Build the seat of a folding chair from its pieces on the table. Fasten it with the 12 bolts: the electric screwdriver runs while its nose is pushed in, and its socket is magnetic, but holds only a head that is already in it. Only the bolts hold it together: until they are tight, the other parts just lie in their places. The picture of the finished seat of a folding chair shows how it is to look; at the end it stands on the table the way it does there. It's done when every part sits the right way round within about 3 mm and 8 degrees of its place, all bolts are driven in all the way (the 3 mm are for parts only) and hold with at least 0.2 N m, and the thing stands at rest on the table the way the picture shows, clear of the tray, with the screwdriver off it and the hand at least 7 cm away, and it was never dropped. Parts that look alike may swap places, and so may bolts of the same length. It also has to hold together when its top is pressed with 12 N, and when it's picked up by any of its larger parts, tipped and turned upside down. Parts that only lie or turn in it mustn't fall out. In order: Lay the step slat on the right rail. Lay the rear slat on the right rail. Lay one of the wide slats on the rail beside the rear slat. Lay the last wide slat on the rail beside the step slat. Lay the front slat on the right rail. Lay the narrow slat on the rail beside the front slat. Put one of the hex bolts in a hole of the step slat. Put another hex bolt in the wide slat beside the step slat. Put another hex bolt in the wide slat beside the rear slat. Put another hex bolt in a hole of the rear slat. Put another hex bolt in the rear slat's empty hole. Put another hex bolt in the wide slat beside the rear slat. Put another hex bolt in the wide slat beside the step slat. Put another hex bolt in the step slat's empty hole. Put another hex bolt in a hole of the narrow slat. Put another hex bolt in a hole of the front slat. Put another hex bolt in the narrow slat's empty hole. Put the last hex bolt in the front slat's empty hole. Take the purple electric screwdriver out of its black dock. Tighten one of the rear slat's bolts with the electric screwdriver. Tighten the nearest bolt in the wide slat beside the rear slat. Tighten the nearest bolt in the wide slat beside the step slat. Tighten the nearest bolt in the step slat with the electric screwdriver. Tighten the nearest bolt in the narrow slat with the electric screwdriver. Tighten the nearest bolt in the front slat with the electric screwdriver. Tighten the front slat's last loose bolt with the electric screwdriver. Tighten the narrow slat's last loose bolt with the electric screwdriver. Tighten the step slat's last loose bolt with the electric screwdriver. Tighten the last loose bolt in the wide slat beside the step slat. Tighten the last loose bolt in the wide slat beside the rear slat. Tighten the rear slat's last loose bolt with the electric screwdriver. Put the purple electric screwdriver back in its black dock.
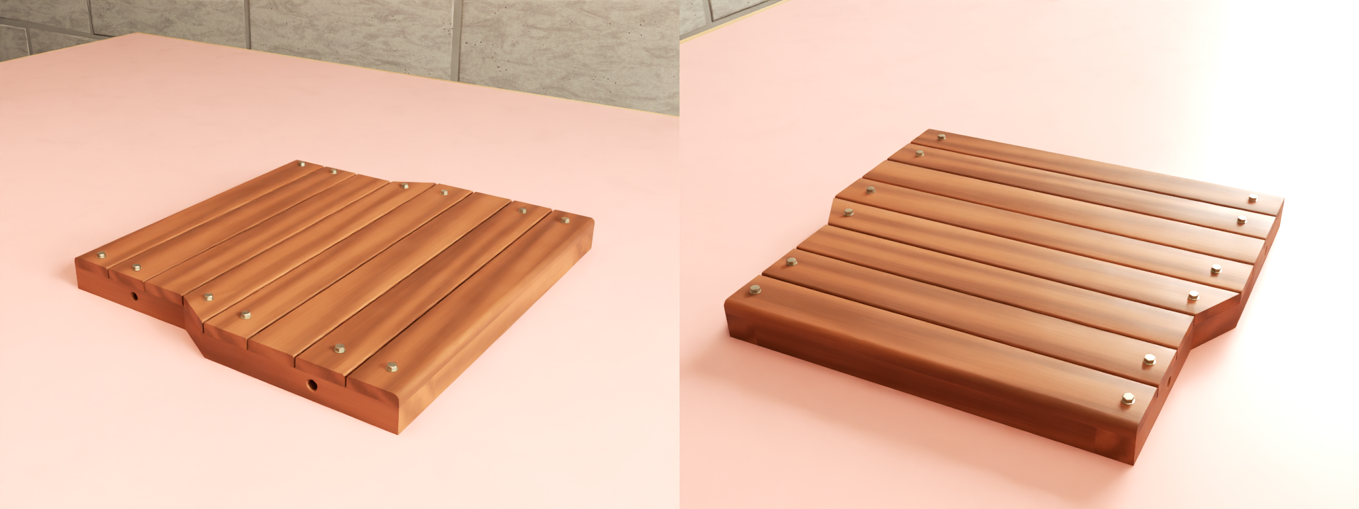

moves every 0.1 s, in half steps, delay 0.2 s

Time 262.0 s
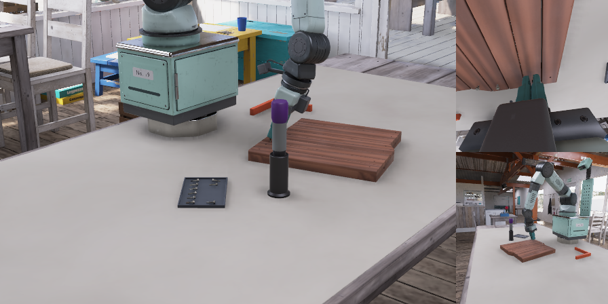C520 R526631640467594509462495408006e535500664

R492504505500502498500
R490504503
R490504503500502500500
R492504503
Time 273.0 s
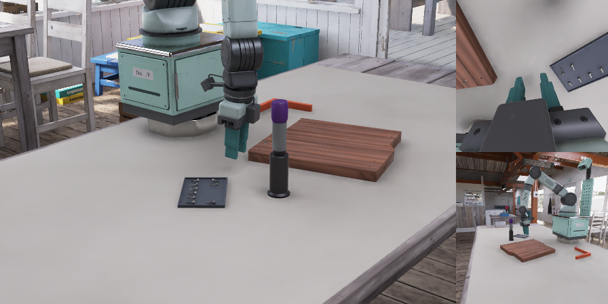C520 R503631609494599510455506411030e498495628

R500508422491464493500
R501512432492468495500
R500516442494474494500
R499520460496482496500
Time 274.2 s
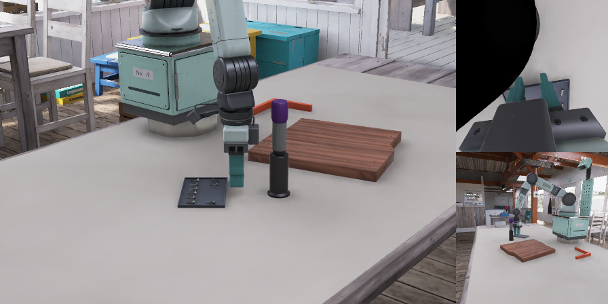C520 R503637584500600500496500400030e489505618

hold
hold
R500506500
R498514502
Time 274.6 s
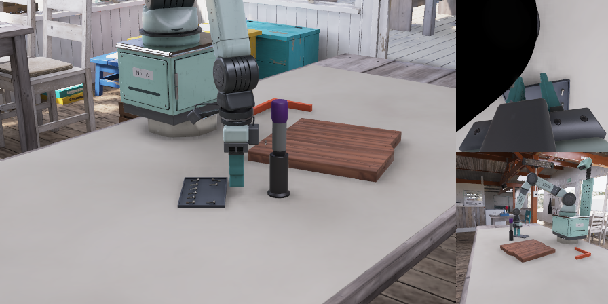C520 R503637584500600500495500400030e489505618

R496524502502500500500
R494526502
R492518501
R488510501
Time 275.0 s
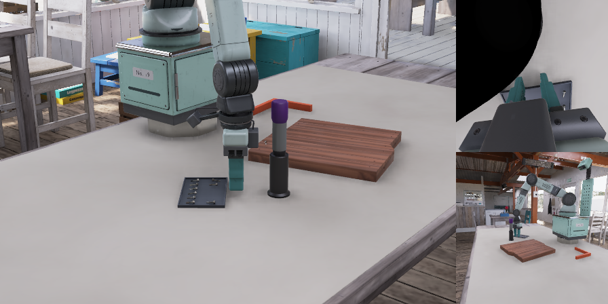C520 R503640584500600500495500400030e489507617

R484504499
R482500501
R476500500
R472500500
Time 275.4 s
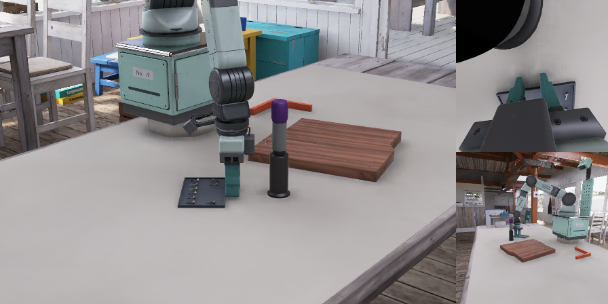C520 R501642584501600500496501400030e488509615

R470500500
R470500502
R470500502
R470502502
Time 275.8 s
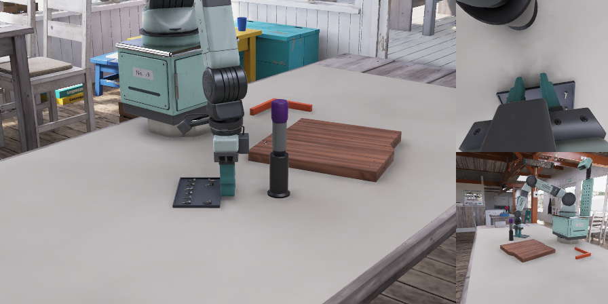C520 R498642584502600500496500400030e484508615

R468502500
R470502500
R468502500
R468502502
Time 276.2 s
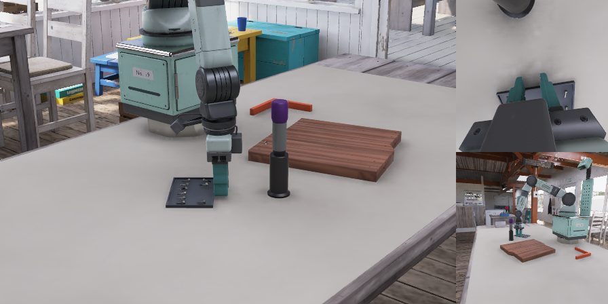C520 R494642585502600500496500400030e482508614

R468502502
R466502502
R468502502
R466504500
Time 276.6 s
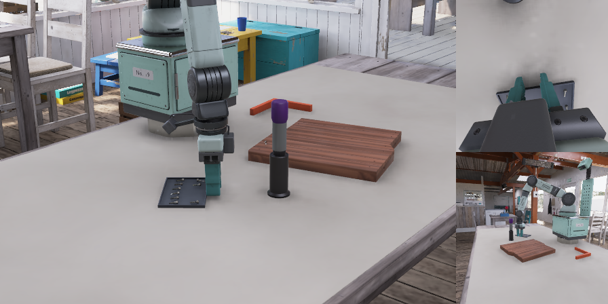C520 R490642585502600500496500400030e479507614

R468504500
R474504502
R474504504
R472502504
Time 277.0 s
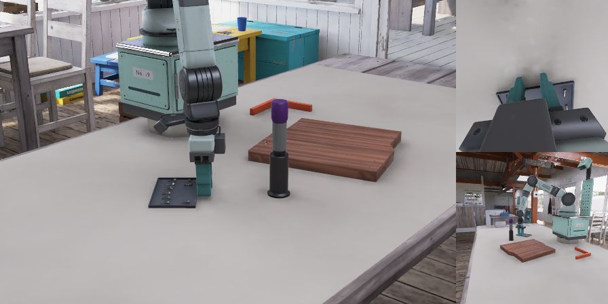C520 R486642584501600500496500400030e476507614

R472504504
R474504502
R474502502
R470502502
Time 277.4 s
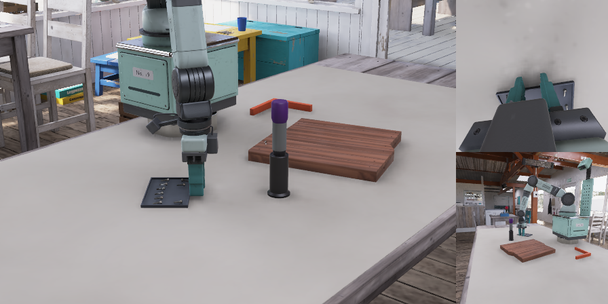C520 R482642585501600500496500400030e473507613

R468502502
R470502502
R470502500
R470502502
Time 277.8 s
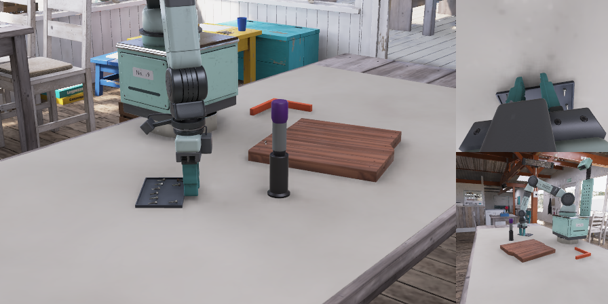C520 R479642585502600500496500400030e470507613

R474502502
R474502502
R472502502
R472502502
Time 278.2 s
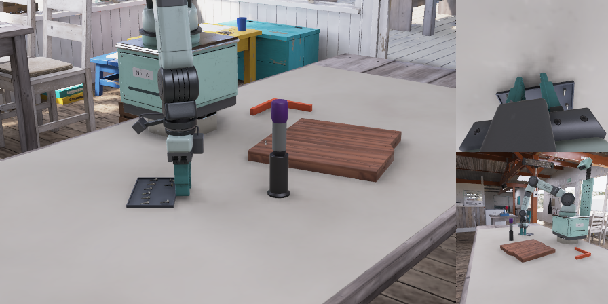C520 R475642585501600500496500400030e467507613

R472502502
R474502502
R474502502
R474502504
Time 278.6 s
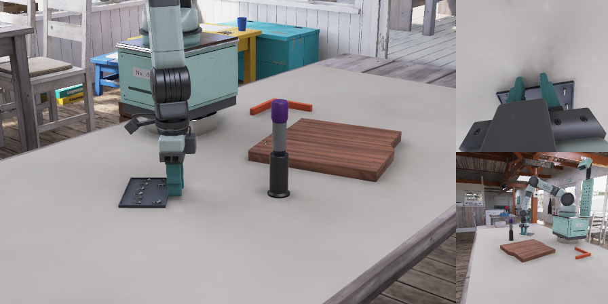C520 R470642585501600500496500400030e464506613

R474502504
R474502502
R480496501
R484488501
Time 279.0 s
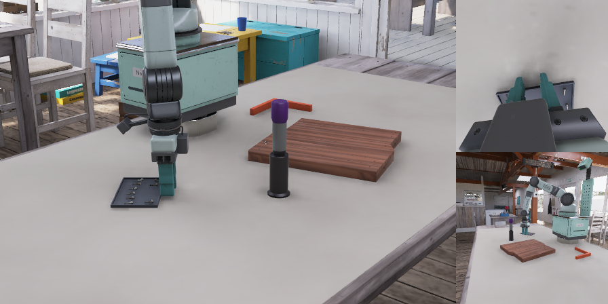C520 R466642586501600500496500400030e461506613

R486472501
R480456499
R470444500
R458436501e472450534
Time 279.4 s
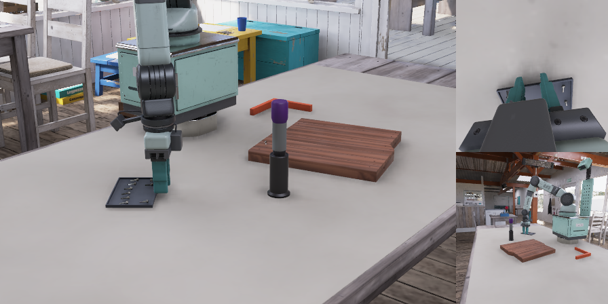C520 R464640586501600500496500400030e459504614

R460442503
R472458504
R484478501
hold
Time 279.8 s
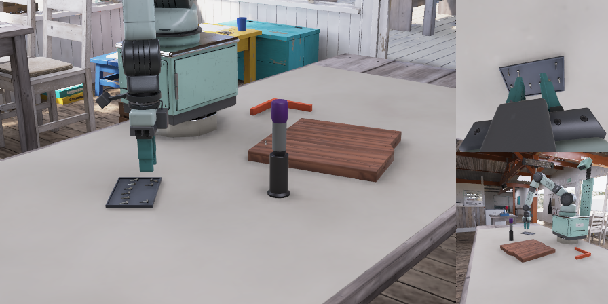C520 R456627586500600500495500400030e454494621

hold
R500500500
hold
hold
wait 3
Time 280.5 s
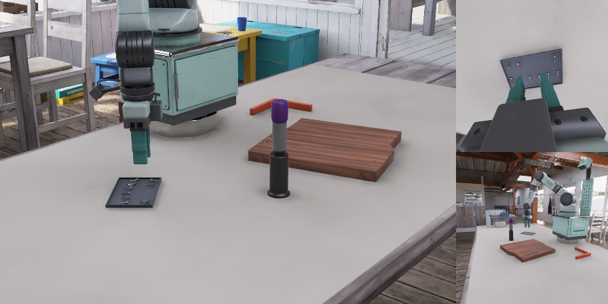C520 R454624586500600500495501400030e452492623

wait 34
R500498500500500502500
R498496500500500506491
R496498506501500514500
R491504513502500528500
R487512517503500542500
R486518521502502554500e670540492
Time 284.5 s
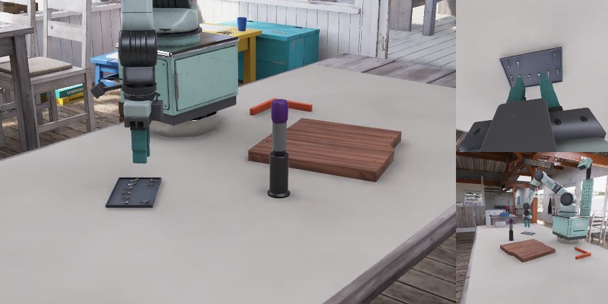C520 R454623587495600501495501400022e457492622

R484522523503502562500
R482522523503502566500
R484522521503500566500
R486522521503500564500
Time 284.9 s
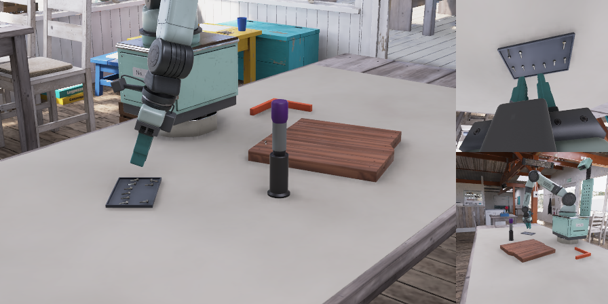C520 R451627591461592503494501400021e488499621

R487522519504500556500
R491524517503500542500
R495522510502500526500
R498516504501500514500
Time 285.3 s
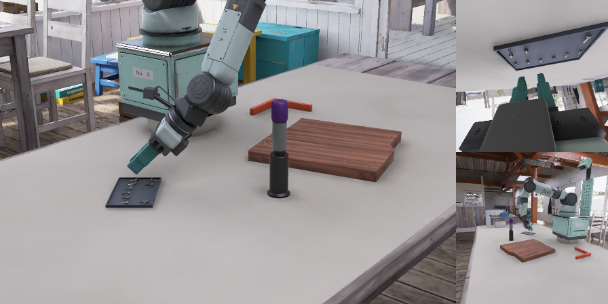C520 R447632595425566505494500400021e519524626

R500510502
hold
hold
R500502500
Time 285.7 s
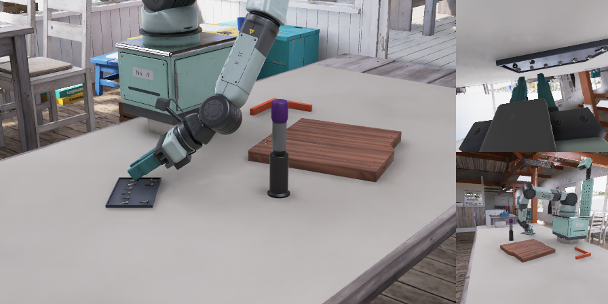C520 R447635597417556505493500400021e525534628

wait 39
R500500500500500500492
R498502500
R498506498500502500500
R496510498
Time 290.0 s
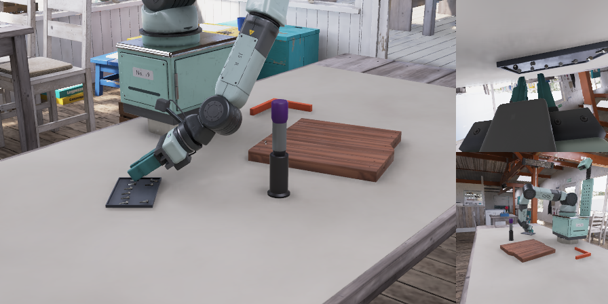C520 R447636597417556505494500400021e525535628

R496510498
R496510498
R496508496
R498506498
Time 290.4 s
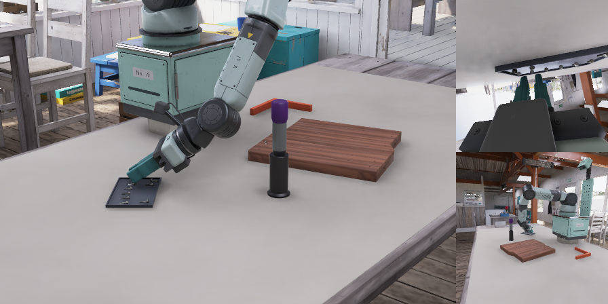C520 R446637596417556506493500400013e524536627

R500504500
R502504500
R500504498
R500504498
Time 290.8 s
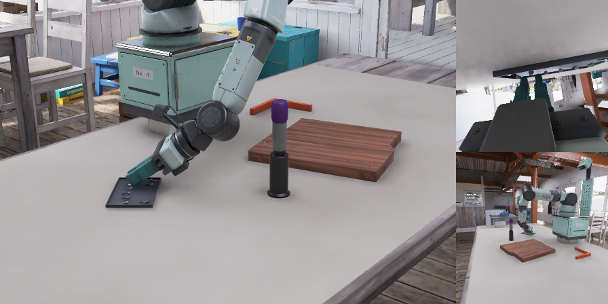C520 R446639596417556506493500400013e523537626

hold
R500500500
hold
hold
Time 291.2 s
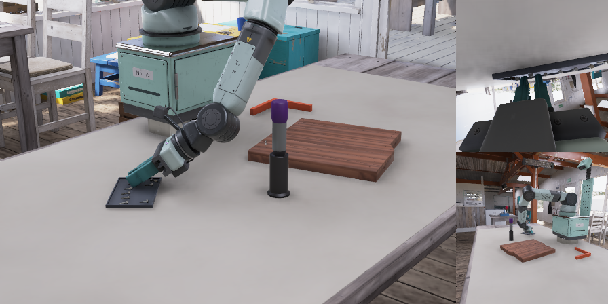C520 R446639596417556506493500400013e523538626

hold
hold
hold
R500500500500500500487
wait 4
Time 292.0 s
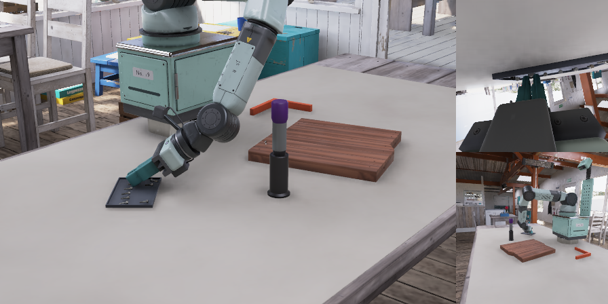C520 R446639596417556506493500400006e523538626

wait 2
R500496500
R500490500
R502480500
R500472500
R500474500
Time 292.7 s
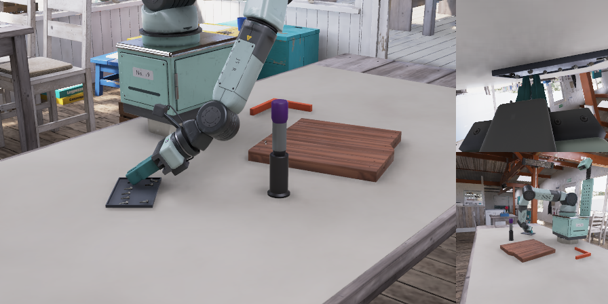C520 R446638596418556506493500400006e523537626

R500480500
R500488500
hold
hold
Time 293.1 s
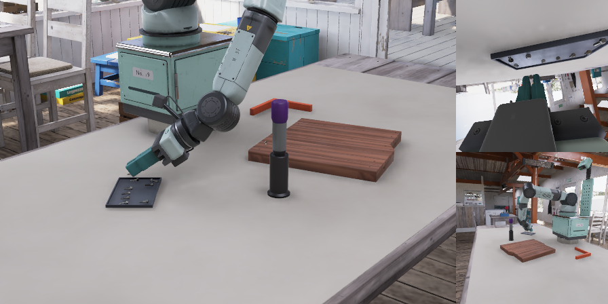C520 R446633596418556506493500400006e523532627

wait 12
R502496500
R506492502500500498500
R521486511499500490500
R538484519499498484500
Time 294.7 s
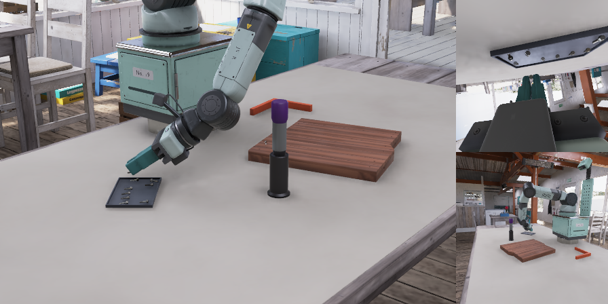C520 R446632596418556506493500400006e523532628

R562484530496496476500
R585488538496496468500
R596490545497496460500
R598492549497494456500
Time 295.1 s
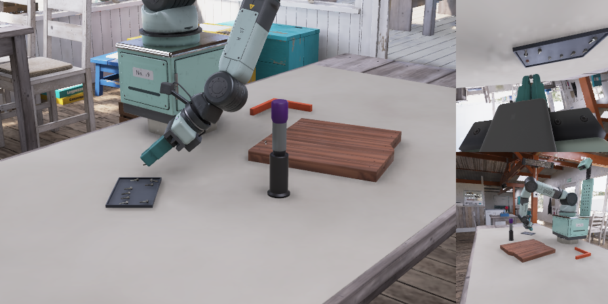C520 R456629601426567503495499400006e524521631

R594496549497494454500
R598496551498496452500
R598496553498496448500
R598496555498496444500
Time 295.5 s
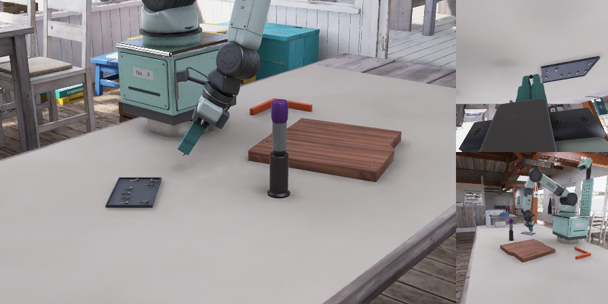C520 R476627611451587499498498400006e520503639

R598496555500498440500
R598498553502498440500
R596500551502496442500
R594502549504496442500
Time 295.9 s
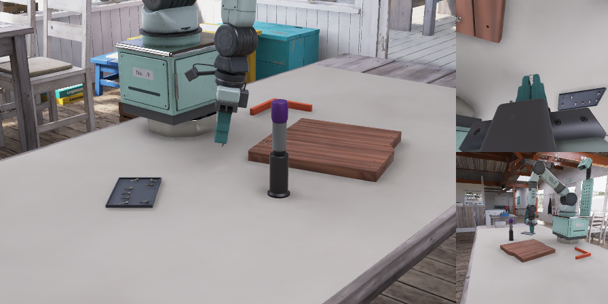C520 R497627623489599497500497400006e506489639

R579508542504498450500
R558516530503498462500
R535520517502498476500
R516516505
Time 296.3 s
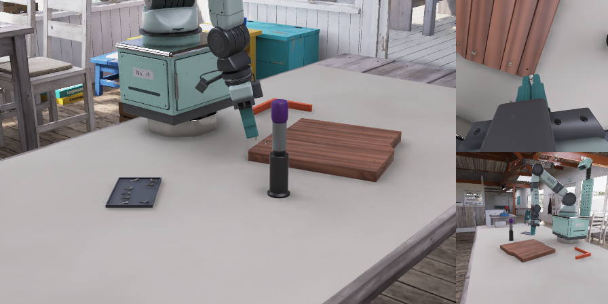C520 R515628633526597499502499400006e490489630

R504510500502500496500
R500504500
hold
hold
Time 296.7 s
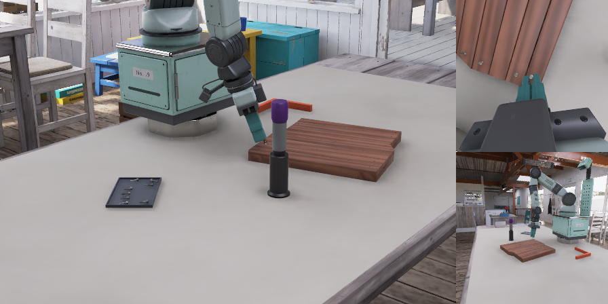C520 R518630634534594500502499400006e487495624

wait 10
R500502500
R498504500
R494506498
R494506498
